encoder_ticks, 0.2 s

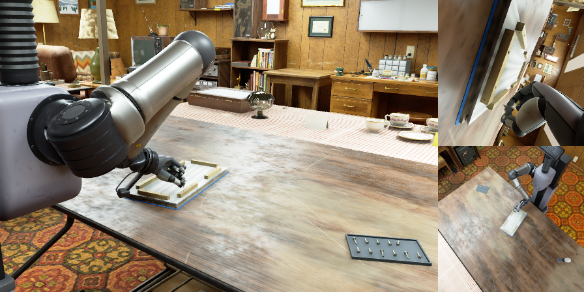R joints 119 1 44 126 42 86 -100, 444 -16 45, 51 -65 -57, 79 62 -1, 0, tips 15 33 90, 16 44 92, 6 37 59, -8 34 53. Torso joints 656. Base. Camera -302 -706 438, 76 59 -27, 62 -79 1
3397,2062,2551,3487,2527,3031,913,0,15,33,90,16,44,92,6,37,59,-8,34,53,656,0,0,2048

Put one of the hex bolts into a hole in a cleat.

3362,1963,2521,3448,2534,3142,922,0,15,35,90,16,43,91,5,37,59,-8,34,53,656,0,0,2048
